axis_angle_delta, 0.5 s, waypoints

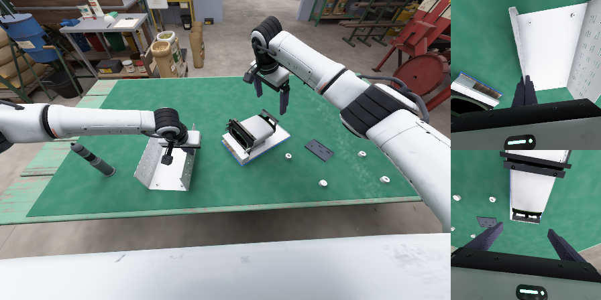R 647 -215 214, 19 -32 -93, 86 51 0, 124. L 512 122 78, 31 -3 -95, 9 100 0, 0. Base. Camera 143 -4 593, 58 -3 -81, -5 -100 0

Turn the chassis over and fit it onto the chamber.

right position: 0.0 0.0 0.0; rotation: 0.43 -0.21 -0.88 0.1
left position: 1.8 3.2 12.8; rotation: -0.94 -0.20 0.29 34.0
